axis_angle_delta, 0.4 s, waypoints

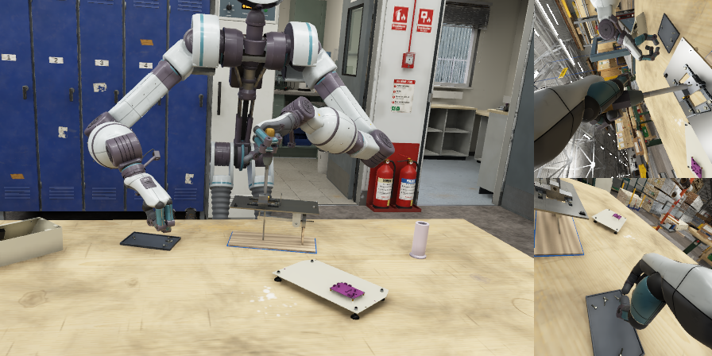R 669 -336 46, -6 11 -99, 85 52 0, 0, tips 24 46 133, 27 71 135, 9 55 93. L 679 -24 279, 92 2 -39, -6 99 -10, 0, tips 84 -119 98, 31 -42 89, 7 -42 74. Base. Camera 1966 -312 532, -95 20 -24, 19 98 6

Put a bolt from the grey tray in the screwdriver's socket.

right position: 0.0 0.0 0.0; thumb: 0.0 0.0 0.0; index: 0.0 -0.1 0.0; middle: 0.0 0.0 -0.1
left position: 0.0 -0.1 -0.1; rotation: 0.13 0.99 -0.02 0.8; thumb: 0.0 0.0 0.1; index: 0.1 -0.1 -0.6; middle: 0.0 -0.5 -0.5
